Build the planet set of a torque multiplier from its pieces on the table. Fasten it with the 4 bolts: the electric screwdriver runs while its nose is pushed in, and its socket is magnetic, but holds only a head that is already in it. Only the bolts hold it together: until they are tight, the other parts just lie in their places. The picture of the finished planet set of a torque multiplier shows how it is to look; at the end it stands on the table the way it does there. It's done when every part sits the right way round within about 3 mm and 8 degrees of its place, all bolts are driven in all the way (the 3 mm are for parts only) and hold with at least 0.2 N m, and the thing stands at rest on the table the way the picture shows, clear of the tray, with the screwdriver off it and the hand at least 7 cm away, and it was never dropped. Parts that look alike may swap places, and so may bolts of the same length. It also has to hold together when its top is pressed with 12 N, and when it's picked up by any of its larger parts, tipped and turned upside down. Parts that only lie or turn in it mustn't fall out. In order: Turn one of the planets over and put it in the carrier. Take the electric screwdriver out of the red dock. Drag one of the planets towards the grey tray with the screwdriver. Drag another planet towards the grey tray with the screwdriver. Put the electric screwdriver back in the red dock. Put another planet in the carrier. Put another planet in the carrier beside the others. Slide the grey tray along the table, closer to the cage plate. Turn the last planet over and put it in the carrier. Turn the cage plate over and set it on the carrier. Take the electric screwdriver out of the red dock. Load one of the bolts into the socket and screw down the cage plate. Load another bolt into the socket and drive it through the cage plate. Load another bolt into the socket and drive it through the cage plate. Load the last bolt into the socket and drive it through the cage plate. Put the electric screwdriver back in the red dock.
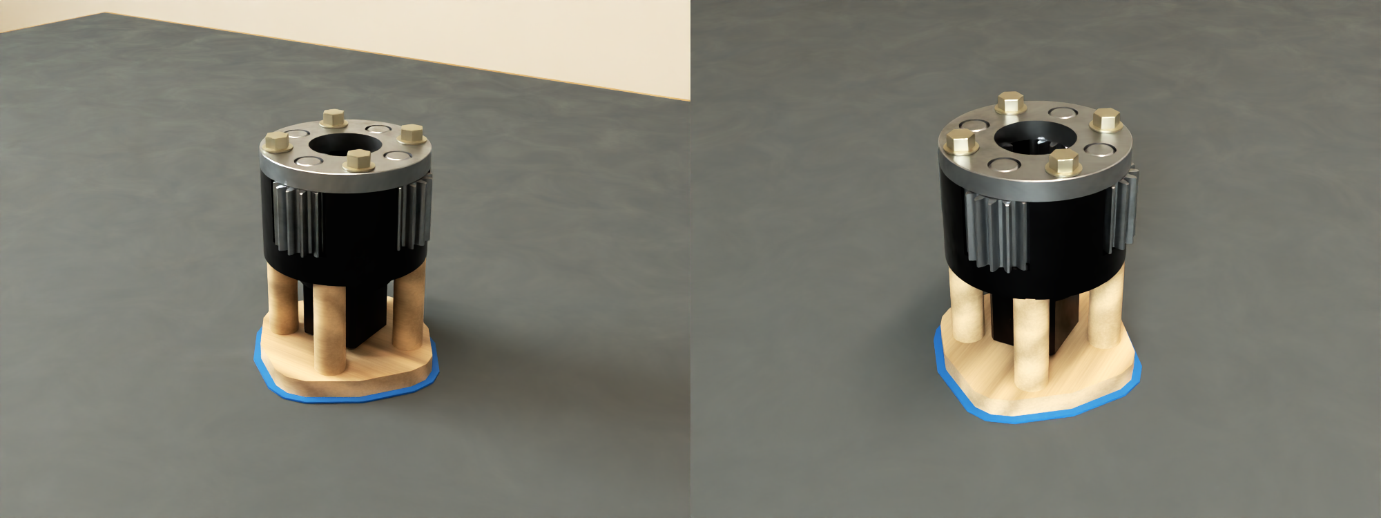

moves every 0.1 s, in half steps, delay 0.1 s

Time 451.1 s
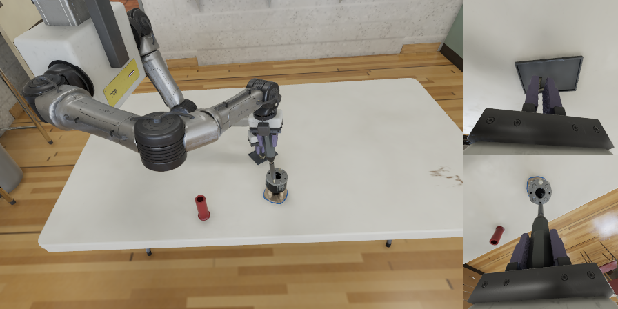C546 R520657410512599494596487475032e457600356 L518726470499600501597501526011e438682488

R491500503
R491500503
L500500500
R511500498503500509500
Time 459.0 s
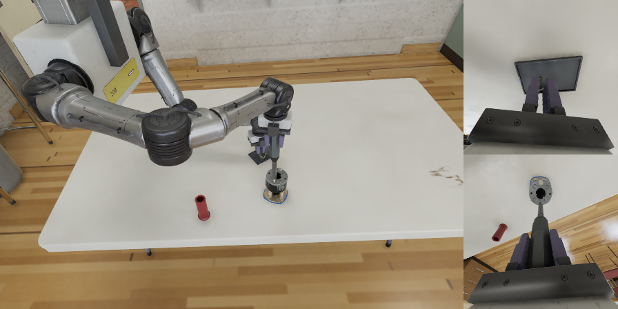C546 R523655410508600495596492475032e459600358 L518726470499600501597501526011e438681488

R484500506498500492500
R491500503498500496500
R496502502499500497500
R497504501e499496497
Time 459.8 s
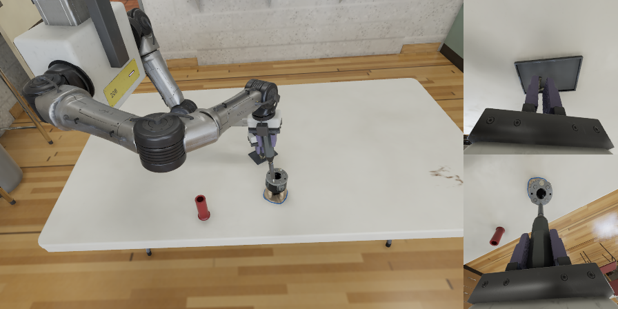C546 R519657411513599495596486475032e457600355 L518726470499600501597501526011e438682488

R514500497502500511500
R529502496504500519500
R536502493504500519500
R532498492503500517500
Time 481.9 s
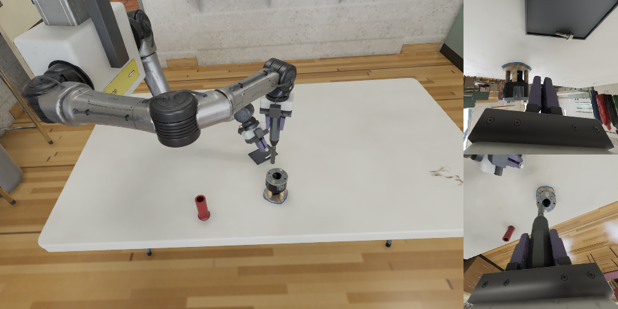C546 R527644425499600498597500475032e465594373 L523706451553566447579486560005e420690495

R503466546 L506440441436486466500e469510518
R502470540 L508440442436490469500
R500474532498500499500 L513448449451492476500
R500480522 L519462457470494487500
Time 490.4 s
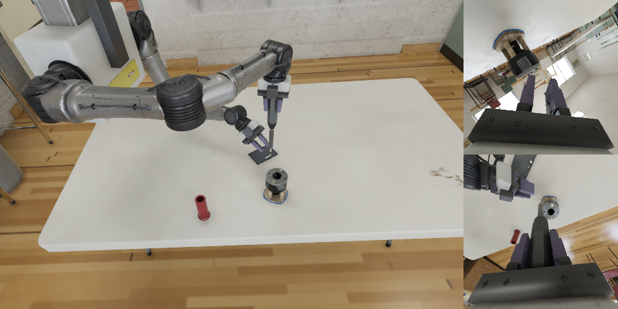C546 R525642434500600497597499475032e467593379 L521699446561547436569429513019e426691521

R487510484499500497500 L499518512553538471500
R486512481498500496500 L500516510553540471500
R488512482499500494500 L499516509552544473500
R488512482499500494500 L500516510551546474500
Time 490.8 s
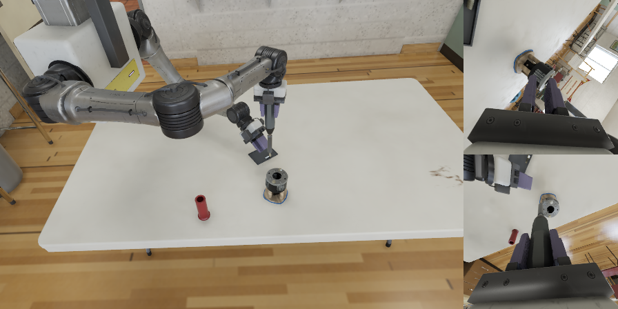C546 R522645430504600496597495475032e465594373 L521704449552562441545422457018e438686532

R488510482499500494500 L501516513548546475500
R490508483498500496500e493494478 L499516512547548477503
R493508486498500496500 L499516512547552477500e561454534
R496508488498500496500e493498486 L502514511545554477497
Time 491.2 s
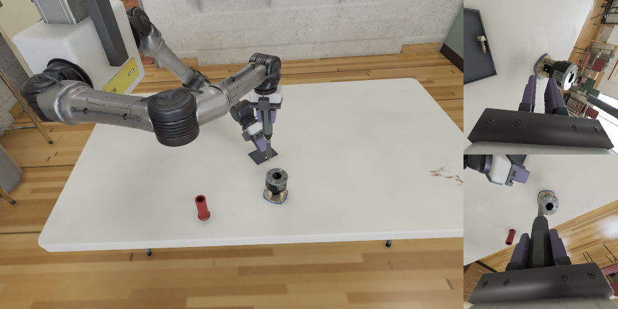C546 R520647427507600495596492475032e463594368 L521707452545572447513436424018e450676540

R495510489499500497500 L499516512542556480500
R495500489501500496500 L498512511540558481493
R495506489 L500516510538558483500
R494504491498500499500 L500516510538560483500
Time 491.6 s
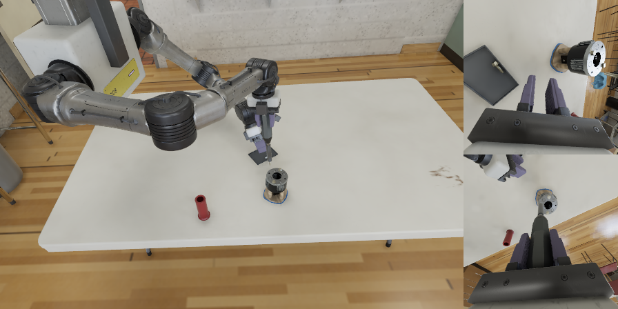C546 R519649424510599495596489475032e462595365 L521710455535581454470463412015e461668544

R495504494498500499500 L500514510536562483500
R496502495 L501514513533564486500
R498502496 L501514513532564488500
R498504496499500497500 L502514511531566490500
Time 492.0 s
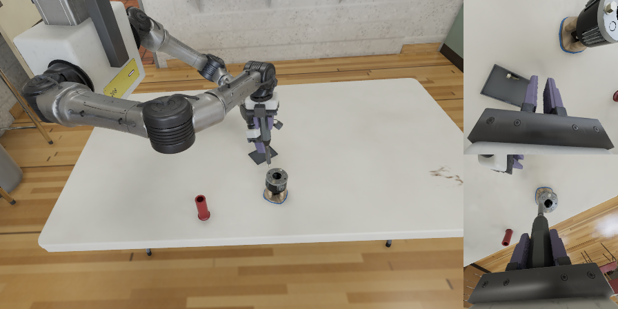C546 R518650423510599494596489475032e461595364 L522713458524589462428490431014e469660543

R496504495 L502514511527568492500
R496502495 L502514511524568492497
R498502496 L502516511523568494507
R498502496 L502516511522570496500
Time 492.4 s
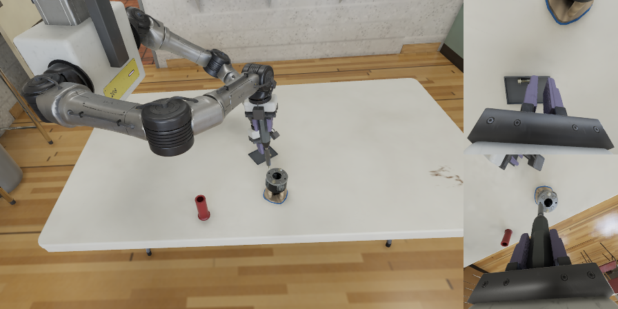C546 R517652422511599494596488475032e461596363 L522717460510595472402505481012e475654540

R498504496499500497500 L501518513521572497500
R498504496 L501520513517572500500
R497506498 L500524514516572501500
R498506499 L502524516513568502500
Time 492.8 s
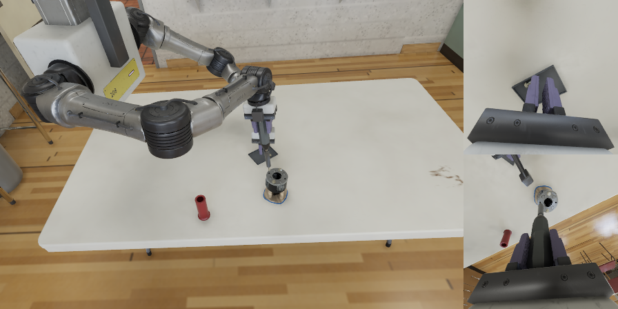C546 R517653422513599494596486475032e460596362 L523721463499598481404504528011e479651535

R500506500 L500526510508552503500
R501504498 L500526507505534503503
L499518502503518502500
L500506500
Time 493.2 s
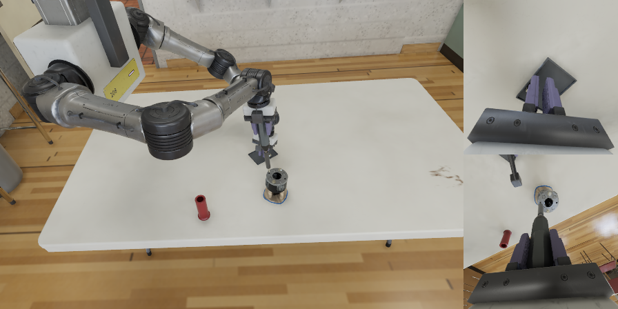C546 R517655422512599494596486475032e460597362 L523726464492599487416500554011e480651530

hold
L502498501501498498496
hold
R500498500
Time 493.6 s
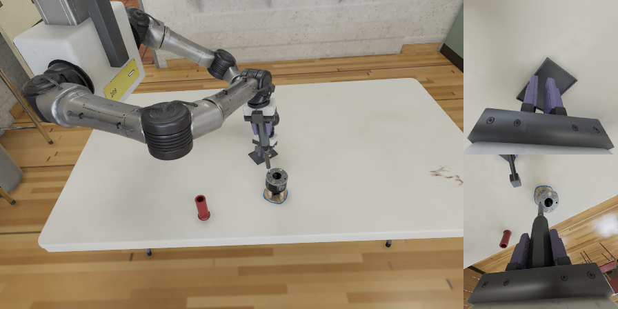C546 R517655422512599494596486475032e460597362 L523726464493599487416501554014e480651530

L500500500500500500506
hold
hold
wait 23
R502502501
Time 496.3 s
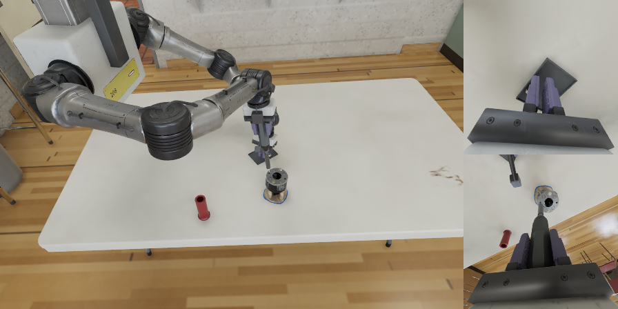C546 R517655422512599494596486475032e460597362 L523726464492599487416500554010e480651530

R503506499
R503508499
R502508501
R499504502
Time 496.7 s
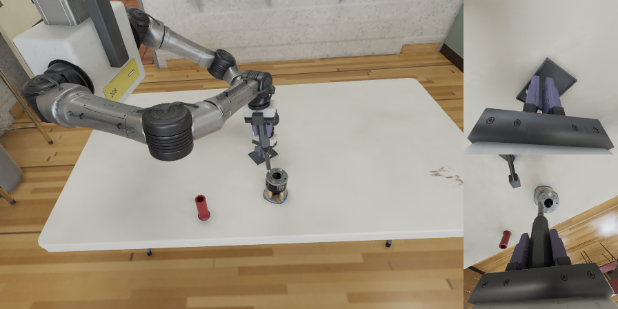C546 R517657422512599494596486475032e461599362 L523726464492599487416500554010e480651530

R494500501
R491500499
R491500499
R501500498503500507500
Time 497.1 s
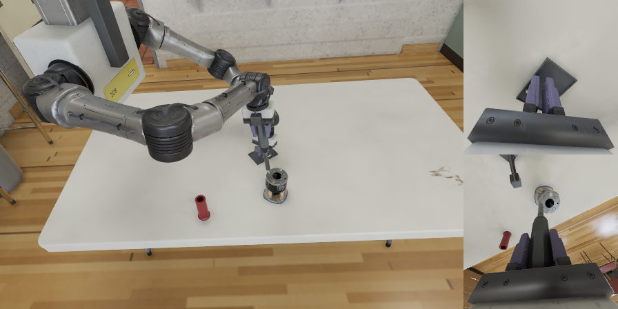C546 R516657422513599494596486475032e460599361 L523726464492599487416501554010e480651530

R518500495504500515500
R532500492504500519500
R537500489504500519500
R527500492503500514500
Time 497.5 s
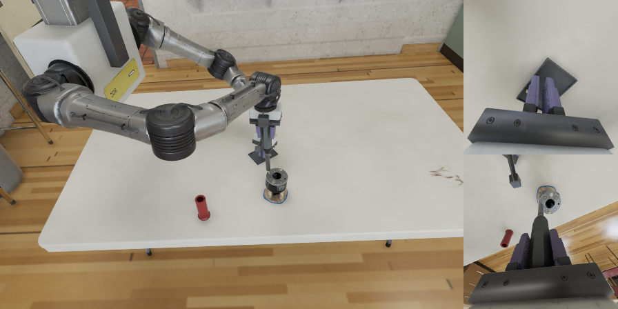C546 R522657420502600497597498475032e462601366 L523726464493599487416500554010e480651530

R513498495
R504498498499500502500
hold
hold
hold
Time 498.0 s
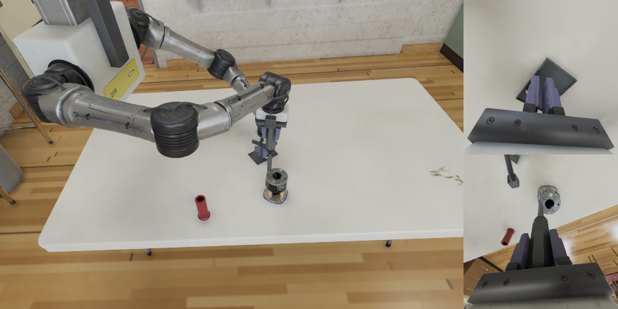C546 R523658420499600498597500475032e463602367 L523726464492599487416500554010e480651530

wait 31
R500502500
R500508500e501498503
R498514499 Le503496502
R499516497e501504503
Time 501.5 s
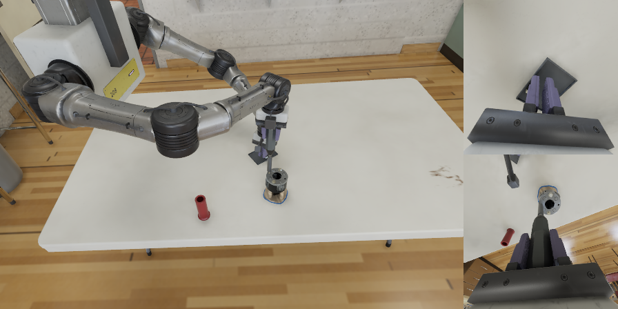C546 R523659420499600498597500475032e463602367 L523726464492599487416500554010e480650530

R500514500 Le502502504
R500510500e502502504
R500512500 Le503508507
R498510499
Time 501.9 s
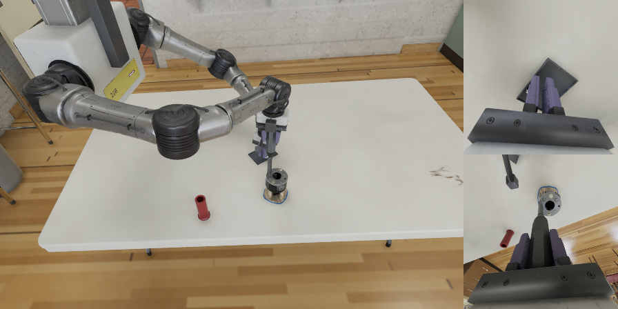C546 R524661420499600498597501475032e463603368 L523726464493599487416501554010e481651531

R500512500
hold
R497510501
R499510502
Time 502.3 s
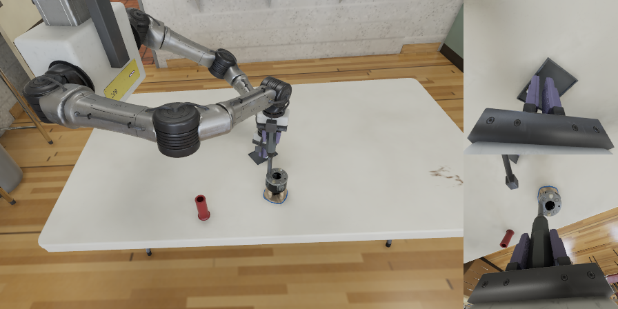C546 R524662420498600498597501475032e463603368 L523726464493599487416501554010e481651531

R499510502
hold
R497510501498500499500
hold
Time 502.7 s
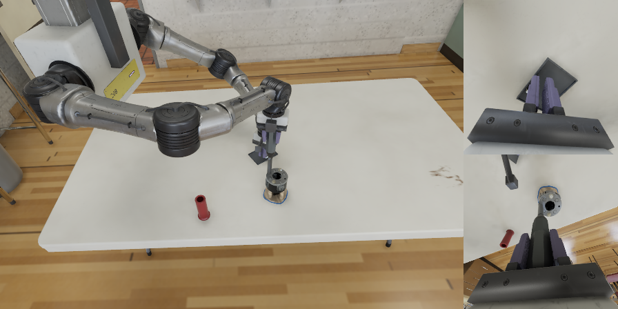C546 R524662420498600497597501475032e463603369 L523726464493599487416501554010e481651531

hold
hold
R497510501
hold
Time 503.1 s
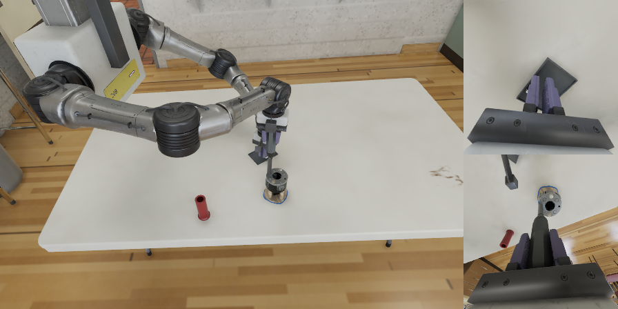C546 R524662420499600497597501475032e463603369 L523726464493599487416501554010e481650531

hold
hold
R497510501
hold
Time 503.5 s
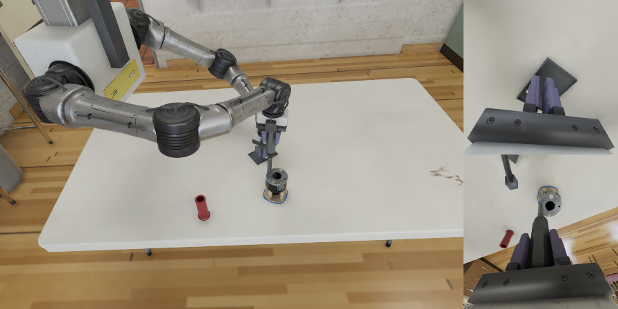C546 R524662420499600497597501475032e463603369 L523726464493599487416501554010e481650531

hold
hold
R500510500
hold
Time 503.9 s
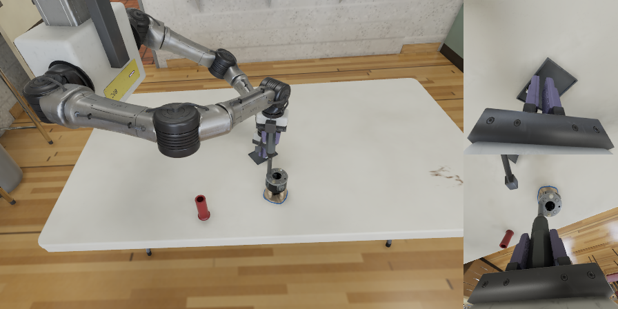C546 R524663420499600497597501475032e463603369 L523726464493599487416501554010e481650531

R498508499
hold
R498510499
R497510501
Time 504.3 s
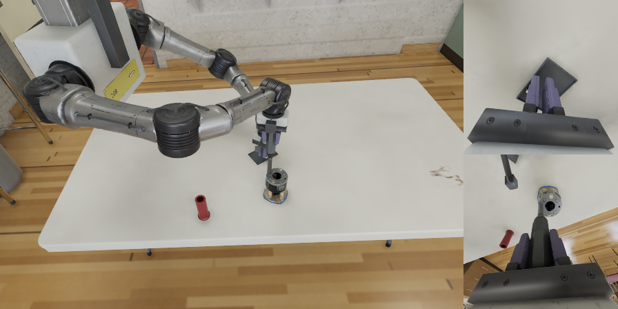C546 R524663420498600497597501475032e463603368 L523726464493599487416501554010e481650531

hold
hold
hold
R498508499
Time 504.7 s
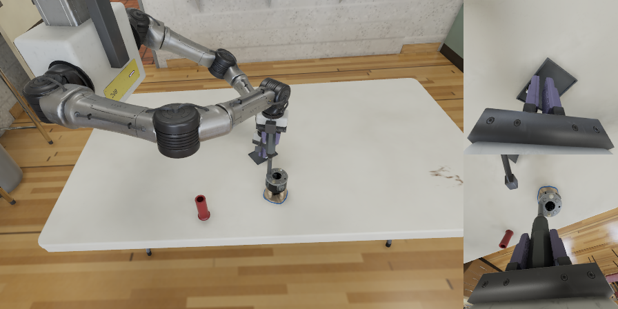C546 R524663420499600497597501475032e463603368 L523726464493599487416501554010e481650531

hold
hold
hold
hold
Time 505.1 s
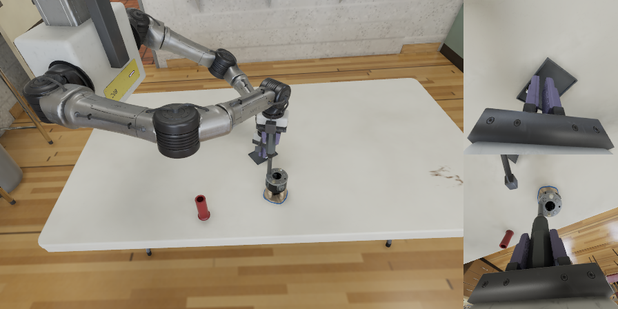C546 R524663420499600498597501475032e463603368 L523726464493599487416501554010e481650531

hold
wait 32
R498504499 L502502501501506498500
R498488499 L504502501503520495500
R497472501 L507502500506534492505
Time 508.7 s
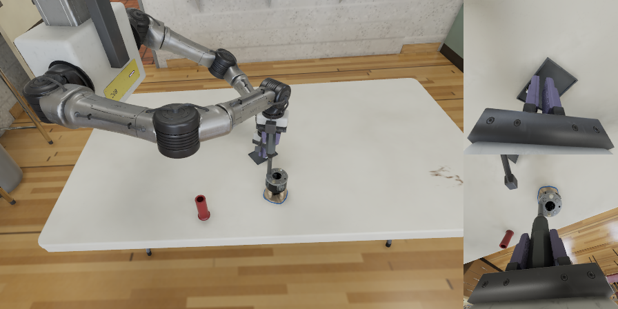C546 R524662420499600498597501475032e463603368 L523726464493599488418501557010e481650530

R497460501 L508502498510546490500
R499450502 L510502500511550488503
R501458503 L510500500508540491500
R501470503 L506500502506528495500
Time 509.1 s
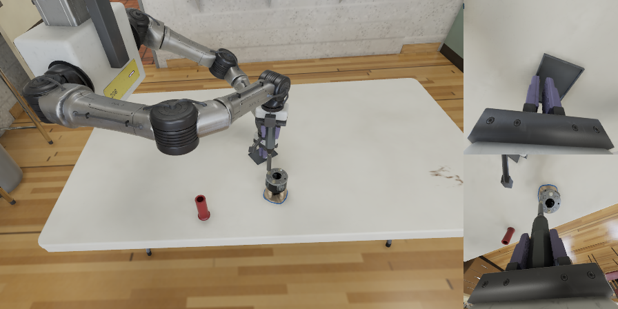C546 R523654420499600497597500475032e463599368 L525727464498600496441502581015e483649527

R500484500
hold
R500498500
hold
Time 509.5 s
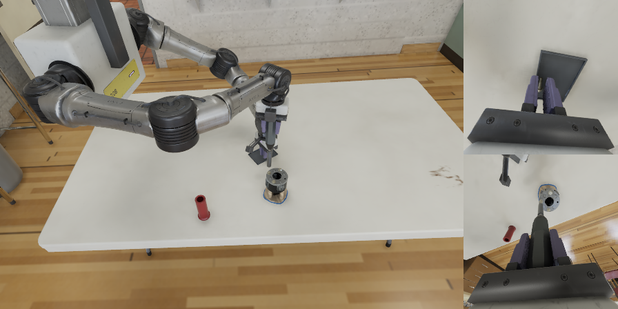C546 R523652420499600497597500475032e463598368 L525727464499600498448501585013e483648527

hold
hold
hold
hold
hold
hold
hold
hold
hold
hold
hold
hold
hold
hold
hold
hold
hold
hold
hold
hold
hold
hold
L502500501
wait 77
L500506500500502500500
L499512502
L499516502502502501500
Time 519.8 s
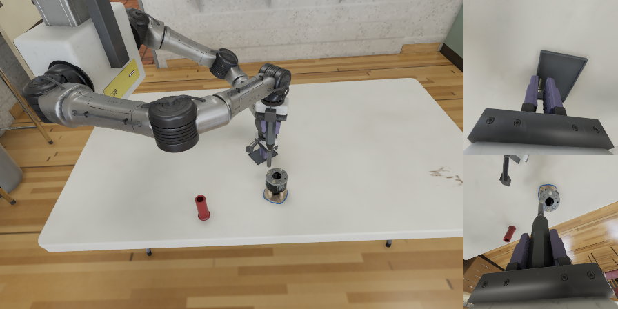C546 R523652420499600497597500475032e463598368 L525728464499600499448501586013e483649526

L499516502
L500516500
L500514500
L500510500
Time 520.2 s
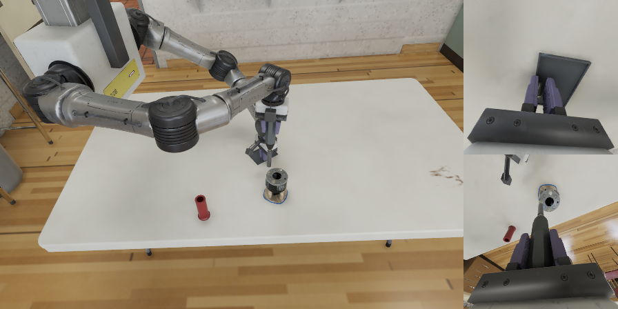C546 R523652420499600497597500475032e463598368 L525731464499600499449500586013e482650525

L500508500
L499504502
L497502505
L496500509
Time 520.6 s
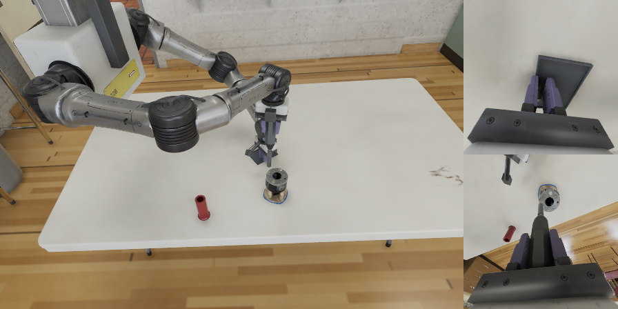C546 R523652420499600497597500475032e463598368 L525732465499600499449500586013e481651525

L495500511
L494500508
L497502505
L498502503
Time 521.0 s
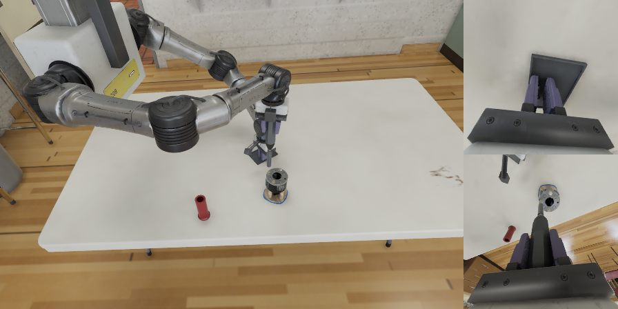C546 R523652420499600497597500475032e463598368 L524732467499600499449500586013e481651527

L499502502
L502502501
L502502501498500499487
L501502498
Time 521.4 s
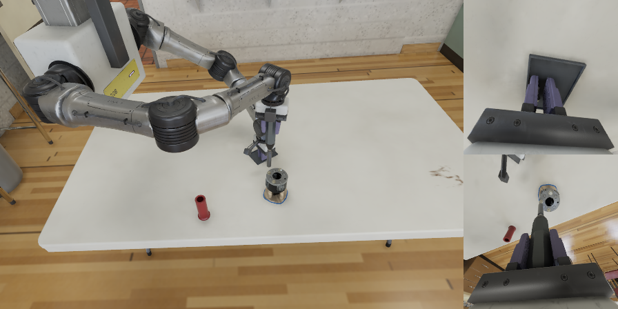C546 R523652420499600497597500475032e463598368 L524733467499600499449501586013e481651527

L502502501500500500500
hold
hold
L500500500
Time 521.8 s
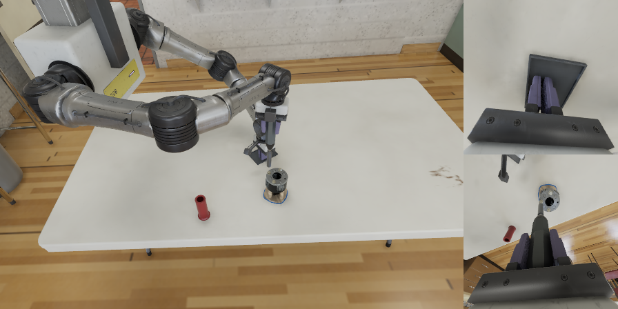C546 R523652420499600497597500475032e463598368 L524733467499600499449501586005e481651527

hold
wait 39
L501498498
R502492504 L502476494501502496500
R504486508 L503448488500506486500e514470522
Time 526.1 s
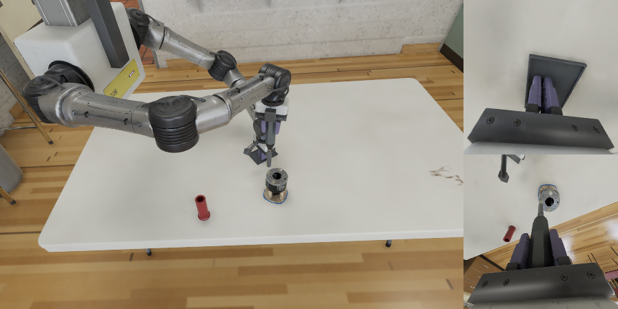C546 R523651421499600497597501475032e463598368 L524730466502600499450502587005e481650528

R507480514 L504436476502514465500
R510478521 L503436461505522446500
R506474526 L498444450508524435500
R507470529 L499450448508524431500
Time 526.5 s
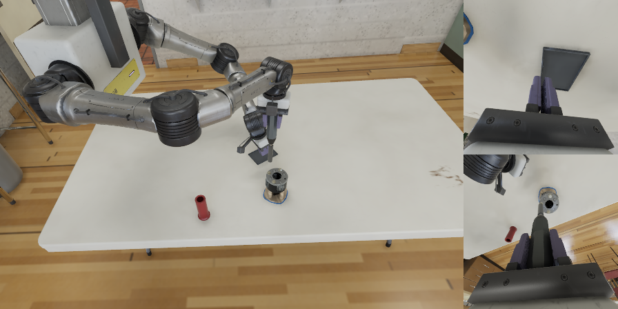C546 R524647425498600497597501475032e465596372 L524718459536593500465513593005e484644531

R509470530 L500452450514524430500
R508472527 L502448448517522429500
R506474523 L503446446518518430500
R504476522 L501446445520516431500
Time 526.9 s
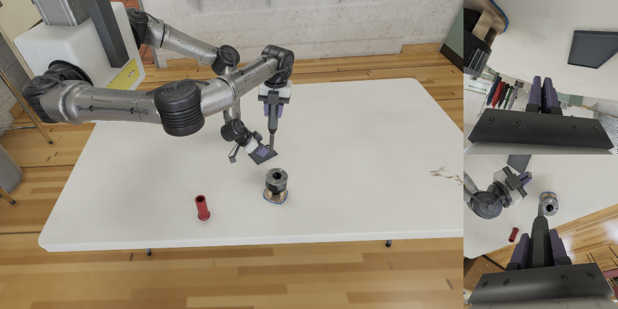C546 R526642431499600497597501475032e466593377 L523706448577563500488514598005e485645522

R503480521 L502444443522512432500
R505482518 L504440445522510435500
R504486515 L515448457517506454500
R504488512 L528460476510502475500
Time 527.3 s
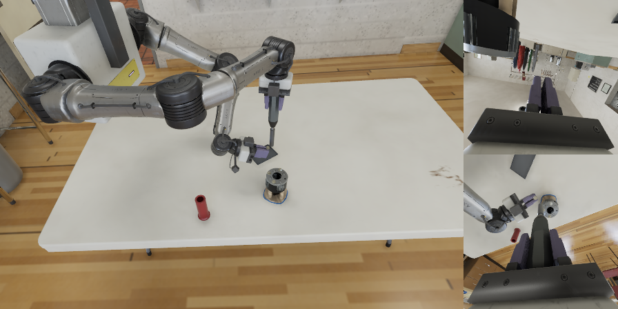C546 R527638435498600497597501475032e467592381 L524695436597524500499501600005e485645508

R503492507e499490504 L527476492504500491500
hold
hold
L500502500500500500500
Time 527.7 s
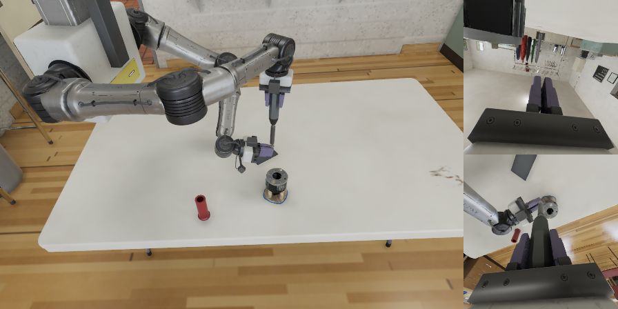C546 R527638436499600497597500475032e467591382 L527692435598520500500500600005e486643506

hold
hold
hold
hold
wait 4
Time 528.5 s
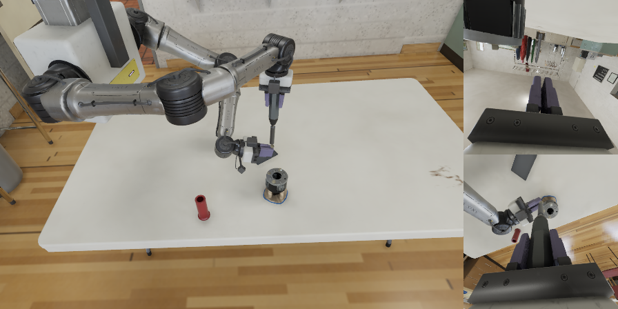C546 R527637436499600497597500475032e467591382 L528692435598520501500500600005e485643506

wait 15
R503506502
R505514503
R503514502
R502508501 L500498500
R503504499
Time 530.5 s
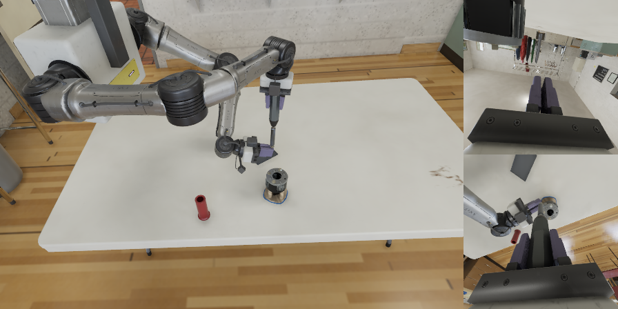C546 R527640436499600497597501475032e467592383 L528692435598520500500500600005e486643506

R501506498
R501508498
R500510500
R500510500
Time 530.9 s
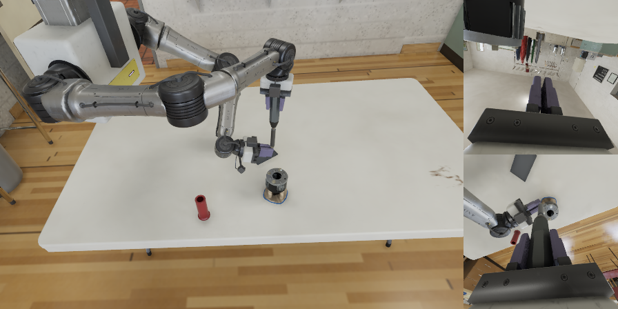C546 R528641436498600497597501475032e467593383 L528692435598521501500499600005e485643506

R500510500
hold
hold
hold
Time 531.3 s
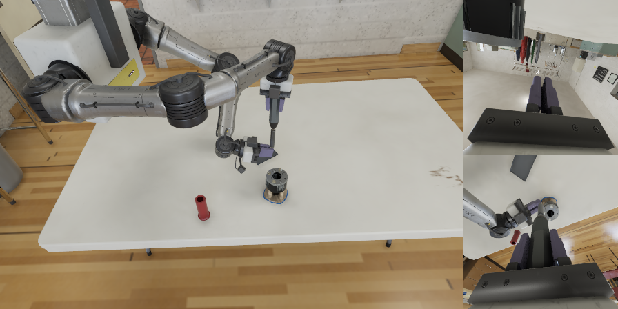C546 R527642436499600497597500475032e468594383 L528692435598520500500500600004e486643506

hold
hold
hold
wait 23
L500500500501500498518
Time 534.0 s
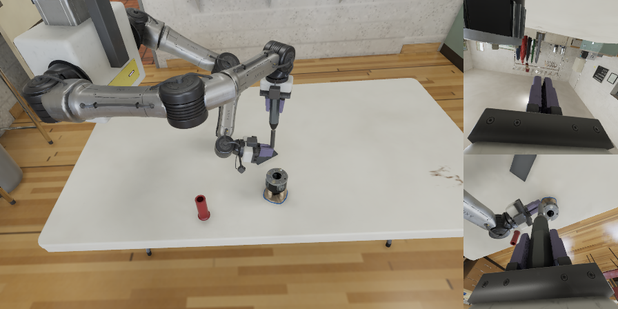C546 R527643436499600497597501475032e468594383 L528692435598520500500500600004e486643506

hold
hold
hold
hold
